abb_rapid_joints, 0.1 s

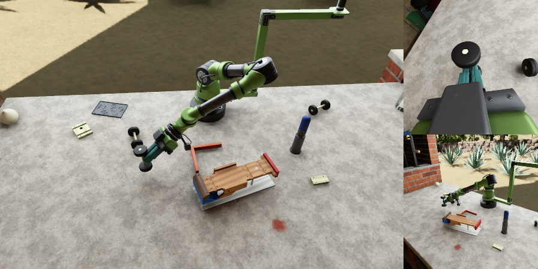R joints -44 61 -76 134 -31 -19 116, 358 -260 854, 36 -75 -56, -93 -35 -12, 9. Camera 1060 -115 1685, -70 6 -71, 7 100 1
MoveAbsJ [-44.1,61.1,-76.2,133.6,-31.4,-18.9,116.2], vmax, fine, tool0;
g_MoveTo 8.7;

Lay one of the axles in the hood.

MoveAbsJ [-47.9,43.3,-76.5,132.7,-46.3,-6.4,123.7], vmax, fine, tool0;
g_MoveTo 0.3;
